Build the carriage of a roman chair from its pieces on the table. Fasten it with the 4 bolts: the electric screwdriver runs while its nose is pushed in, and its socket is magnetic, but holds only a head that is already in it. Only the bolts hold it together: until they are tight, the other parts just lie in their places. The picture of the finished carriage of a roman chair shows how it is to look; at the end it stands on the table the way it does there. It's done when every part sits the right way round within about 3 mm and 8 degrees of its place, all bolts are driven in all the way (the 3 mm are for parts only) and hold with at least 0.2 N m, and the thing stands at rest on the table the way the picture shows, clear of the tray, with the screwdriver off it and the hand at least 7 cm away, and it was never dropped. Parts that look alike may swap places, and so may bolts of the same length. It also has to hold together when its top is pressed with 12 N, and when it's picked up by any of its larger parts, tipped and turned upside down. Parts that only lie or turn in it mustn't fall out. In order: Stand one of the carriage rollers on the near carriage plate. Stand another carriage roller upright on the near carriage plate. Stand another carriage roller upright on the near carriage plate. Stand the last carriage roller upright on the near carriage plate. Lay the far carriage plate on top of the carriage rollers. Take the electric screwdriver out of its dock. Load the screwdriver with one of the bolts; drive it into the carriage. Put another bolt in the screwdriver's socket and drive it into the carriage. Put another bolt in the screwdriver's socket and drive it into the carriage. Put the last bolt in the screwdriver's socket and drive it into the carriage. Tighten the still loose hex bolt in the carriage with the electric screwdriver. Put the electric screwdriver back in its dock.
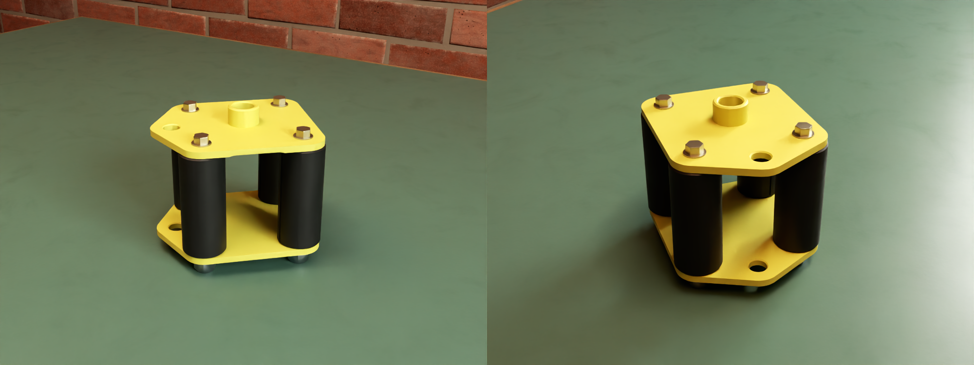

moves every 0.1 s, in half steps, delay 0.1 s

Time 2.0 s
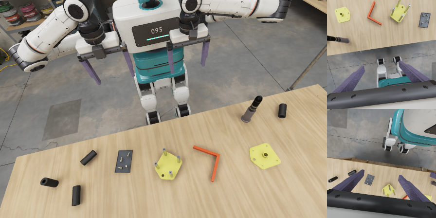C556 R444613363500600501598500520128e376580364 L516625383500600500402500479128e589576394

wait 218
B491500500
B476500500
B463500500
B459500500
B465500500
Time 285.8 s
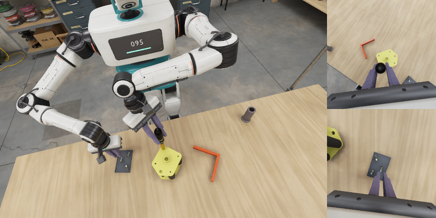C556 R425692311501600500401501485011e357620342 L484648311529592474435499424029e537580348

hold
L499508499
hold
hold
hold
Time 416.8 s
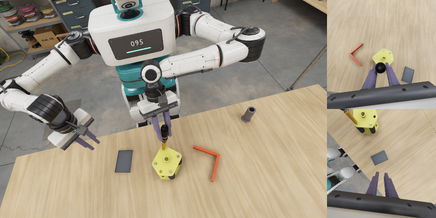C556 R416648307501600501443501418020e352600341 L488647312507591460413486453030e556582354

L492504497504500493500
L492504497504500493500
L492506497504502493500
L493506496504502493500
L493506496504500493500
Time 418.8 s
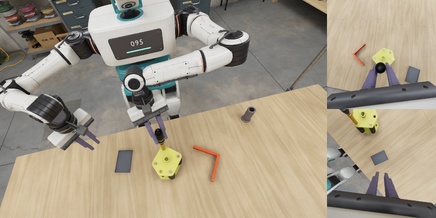C556 R416648307501600501443501418020e352600341 L484649310518592466412499453030e545581350

hold
hold
hold
hold
hold
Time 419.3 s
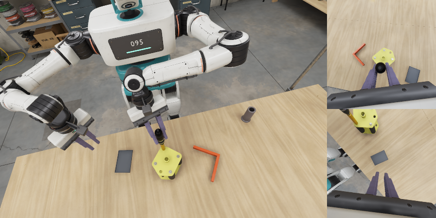C556 R416648307501600501443501418020e352600341 L484649310518592466412500453030e545581350

hold
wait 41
L500500500
L500490500
L500480500
L501468501
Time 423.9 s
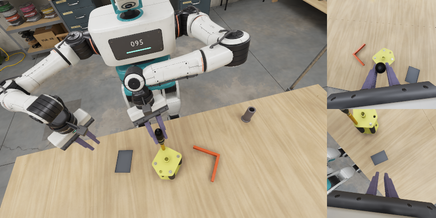C556 R416649307501600501443501418020e352600341 L484648310518592466412499453030e546580350

L514462509500496500500
L535468516501488501500
L560482528503480503500
L583494537504474504500
L591500540504470504500
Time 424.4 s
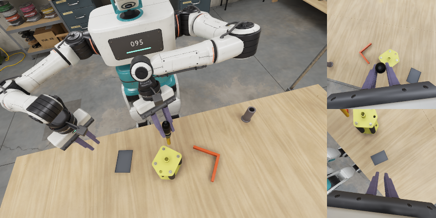C556 R416648307501600501443501418020e352600341 L494641315519593469417498444030e552577353

L593502539504468502500
L591504540504468502500
L591504540504470502500e567502552
L595502542504470502500
L595502542503468500500
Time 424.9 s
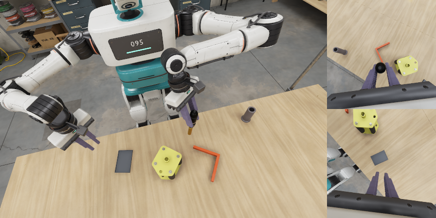C556 R416648307501600501443501418020e352600341 L522642326524595479439498420030e576579369

L593502541503468500500
L588502543503468500500
L590502541503468497500
L591504540503470497500
L593506539501470499500
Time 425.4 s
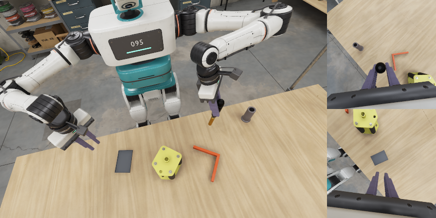C556 R416648307501600501443501418020e352600341 L548643337529595489466500406030e590583387

L594506540500470497500e532512574
L594504540502468496500
L593500539502468496500
L591500540500470494500
L590502541500470494500
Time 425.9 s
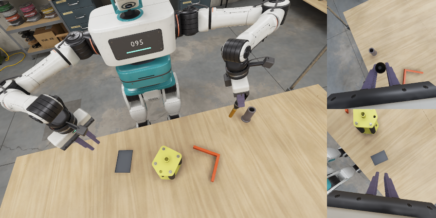C556 R416648307501600501443501418020e352600341 L574644348533594499495501400030e598587407

L590504541500470494500
L590504539499470493500
L576502533499476493500
L556500527500482494500
L532498516502490496500
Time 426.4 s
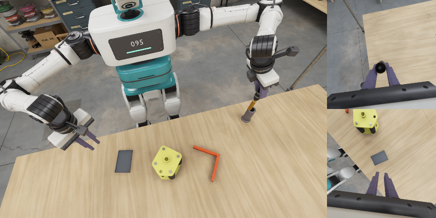C556 R416648307501600501443501418020e352600341 L595645358537593507519500402030e600592421

hold
hold
hold
hold
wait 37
L501512501
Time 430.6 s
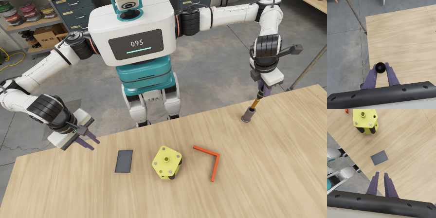C556 R416648307501600501443501418020e352600341 L597645358538592508520500402030e600592422

L504530502
L504550502
L500562503
L499566501
L497562500
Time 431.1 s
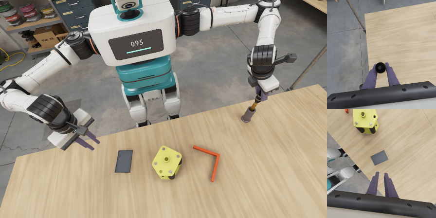C556 R416648307501600501443501418020e352600341 L597655359538592508520500402030e600594423

L497550500
L499534499
L500524500
L501520501
L500518500
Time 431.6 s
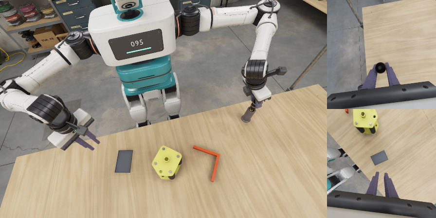C556 R416648307501600501443501418020e352600341 L597669359538592508520500402030e600596422

L500518500500498500518
L501512501
hold
L500500500
hold
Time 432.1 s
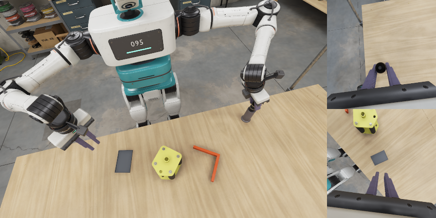C556 R416648307501600501443501418020e352600341 L597672359538592508521500402042e600596422

hold
hold
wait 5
L500488500
L500466500
L500444500
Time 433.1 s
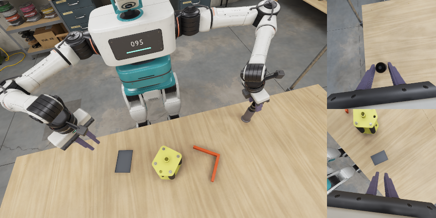C556 R416648307501600501443501418020e352600341 L597670359538592508521500402048e600596422

L500432500
L499426499
L499426499500500500500
L500430500
L500440500e499484496
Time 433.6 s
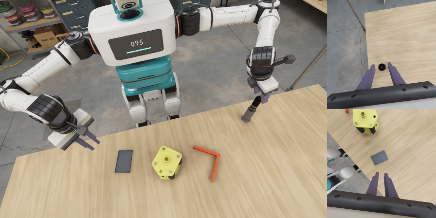C556 R416648307501600501443501418020e352600341 L597651358537592508521500402048e600593423

L500456500
L500480500
hold
L501500499
hold
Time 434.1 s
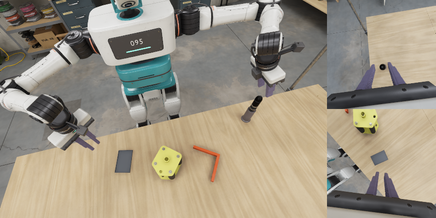C556 R416648307501600501443501418020e352600341 L597644359537592508521500402048e600591422

hold
hold
hold
hold
hold
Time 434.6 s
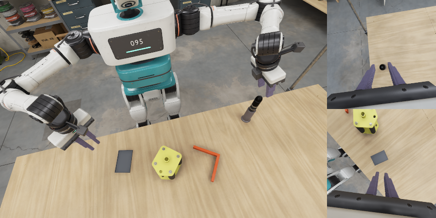C556 R416648307501600501443501418020e352600341 L597644358538592508521500402048e600591422

hold
hold
hold
hold
hold
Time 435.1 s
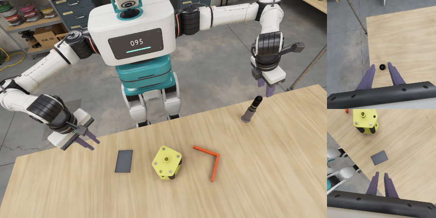C556 R416648307501600501443501418020e352600341 L597644358538592508521500402048e600591422

done
